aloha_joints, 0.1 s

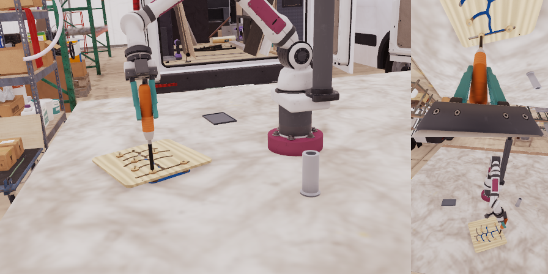R joints -5 36 83 6 75 -125, 448 142 188, -4 41 -91, -99 -11 -1, 31. Camera 439 1155 443, -13 -94 -31, -99 15 -6
[-0.090, 0.620, 1.451, 0.111, 1.318, -2.186, 0.39]

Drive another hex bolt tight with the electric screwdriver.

[-0.091, 0.624, 1.455, 0.114, 1.309, -2.185, 0.00]
